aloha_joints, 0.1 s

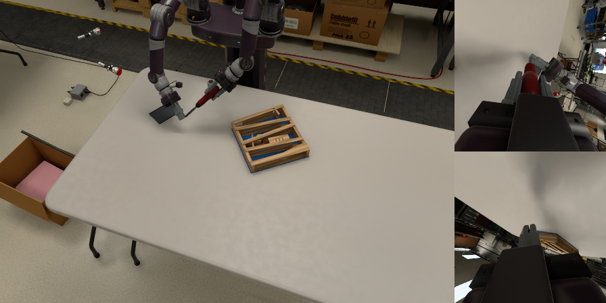R joints 10 47 49 65 93 44 -16, 533 -117 86, 38 64 -67, -87 1 -50, 2. L joints -5 15 53 94 110 40 -89, 468 17 208, 39 -64 -66, 0 -72 70, 34. Torso joints 760. Base. Camera 1620 533 1372, -58 -23 -78, -32 95 -4
[-0.088, 0.263, 0.925, 1.636, 1.924, 0.700, -1.559, 0.36, 0.181, 0.817, 0.862, 1.127, 1.616, 0.774, -0.275, 0.02, 0.760, 0.000, 0.000, 0.000]

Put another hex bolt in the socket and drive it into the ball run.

[-0.089, 0.266, 0.930, 1.631, 1.931, 0.708, -1.564, 0.26, 0.176, 0.801, 0.868, 1.138, 1.619, 0.779, -0.276, 0.00, 0.760, 0.000, 0.000, 0.000]
